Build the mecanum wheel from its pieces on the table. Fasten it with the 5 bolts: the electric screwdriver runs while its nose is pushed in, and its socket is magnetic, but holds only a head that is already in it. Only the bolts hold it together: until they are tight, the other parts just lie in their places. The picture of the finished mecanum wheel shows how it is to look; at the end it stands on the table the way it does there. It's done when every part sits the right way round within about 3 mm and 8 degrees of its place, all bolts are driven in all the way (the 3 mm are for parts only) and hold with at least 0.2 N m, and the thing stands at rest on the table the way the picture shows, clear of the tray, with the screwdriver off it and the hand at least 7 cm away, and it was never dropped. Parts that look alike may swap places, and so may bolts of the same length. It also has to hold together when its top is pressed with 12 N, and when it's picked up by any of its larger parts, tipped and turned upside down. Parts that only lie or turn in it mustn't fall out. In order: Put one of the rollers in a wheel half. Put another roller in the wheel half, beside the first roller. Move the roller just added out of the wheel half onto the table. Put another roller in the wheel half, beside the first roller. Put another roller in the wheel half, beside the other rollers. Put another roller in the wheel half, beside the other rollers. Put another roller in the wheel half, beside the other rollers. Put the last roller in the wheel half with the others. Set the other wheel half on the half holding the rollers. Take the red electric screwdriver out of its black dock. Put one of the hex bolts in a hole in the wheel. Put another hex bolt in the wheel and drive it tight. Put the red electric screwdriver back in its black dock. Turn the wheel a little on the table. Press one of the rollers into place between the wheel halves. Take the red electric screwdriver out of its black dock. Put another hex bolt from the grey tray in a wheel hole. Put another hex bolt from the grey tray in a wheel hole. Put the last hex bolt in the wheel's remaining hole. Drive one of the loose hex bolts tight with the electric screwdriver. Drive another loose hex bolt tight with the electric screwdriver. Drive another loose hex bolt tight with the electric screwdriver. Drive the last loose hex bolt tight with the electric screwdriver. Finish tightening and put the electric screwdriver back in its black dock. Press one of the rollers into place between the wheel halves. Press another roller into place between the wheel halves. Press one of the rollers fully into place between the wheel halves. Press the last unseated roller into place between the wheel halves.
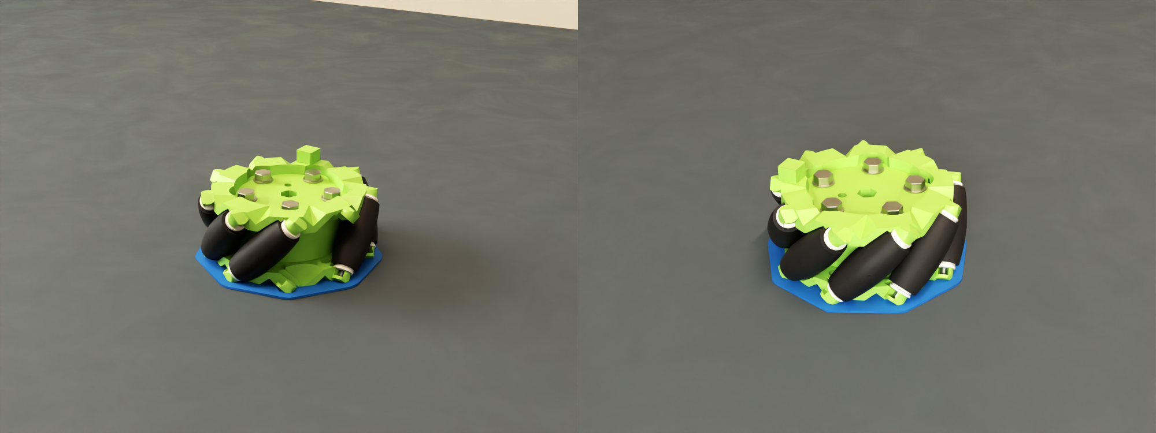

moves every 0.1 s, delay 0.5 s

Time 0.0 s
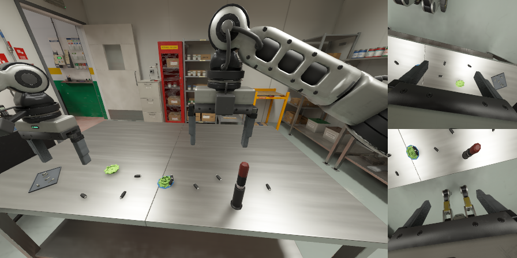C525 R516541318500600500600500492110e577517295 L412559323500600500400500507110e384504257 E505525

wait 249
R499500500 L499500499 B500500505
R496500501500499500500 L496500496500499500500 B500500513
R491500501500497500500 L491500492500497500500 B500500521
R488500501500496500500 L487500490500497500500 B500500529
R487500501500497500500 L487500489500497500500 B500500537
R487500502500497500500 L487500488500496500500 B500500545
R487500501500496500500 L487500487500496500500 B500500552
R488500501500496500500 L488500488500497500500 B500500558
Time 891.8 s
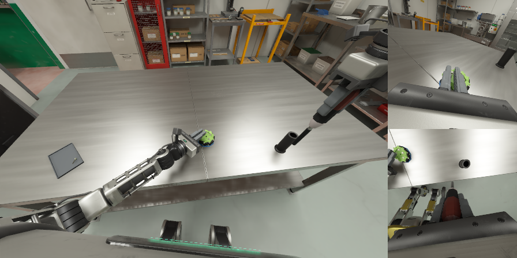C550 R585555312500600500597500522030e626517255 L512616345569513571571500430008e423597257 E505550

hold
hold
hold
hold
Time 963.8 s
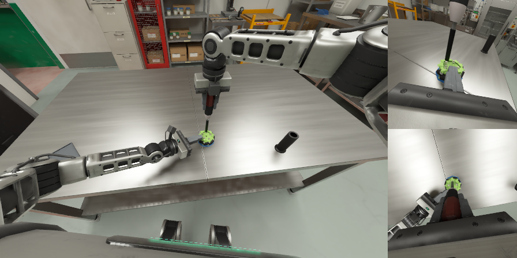C550 R516583348500600500599500512030e572521303 L510619339584521550551500414000e407578278 E505550

hold
hold
hold
hold
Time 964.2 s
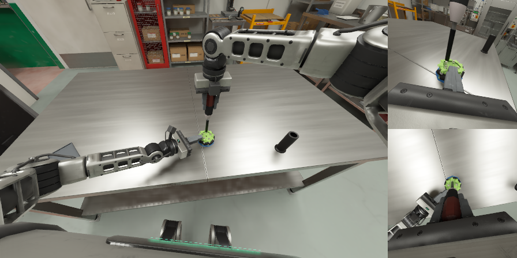C550 R516583348500600500599500512030e572521303 L510619339584521550551500414000e407578278 E505550

hold
hold
hold
hold
R501499499
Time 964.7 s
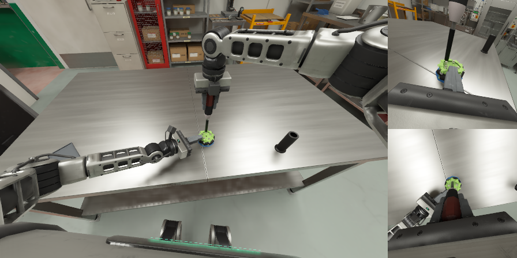C550 R516583348500600500599500512030e572522303 L510619339584521550551500414000e407578278 E505550

hold
hold
hold
hold
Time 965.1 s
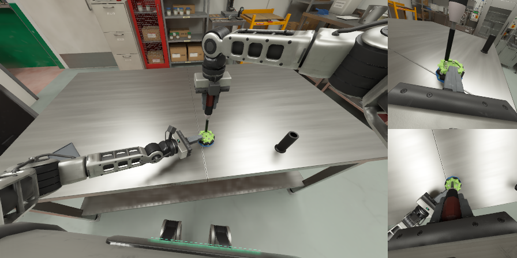C550 R516583348500600500599500512030e572522303 L510619339584521550551500414000e407578278 E505550

hold
hold
hold
hold
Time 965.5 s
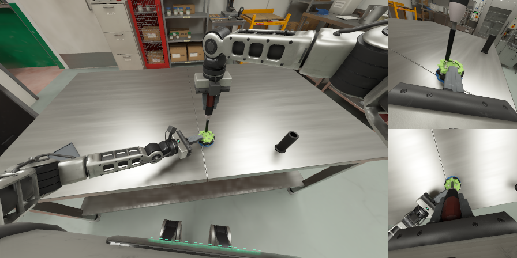C550 R516583348500600500599500512030e572521303 L510619339584521550551500414000e407578278 E505550

hold
R500500500
R500501500
R500503500
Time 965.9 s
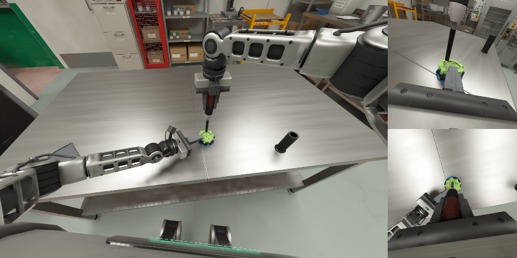C550 R516583348500600500599500512030e572521303 L510619339584521550551500414000e407578278 E505550

R500504500
R500504500
R500503500
hold
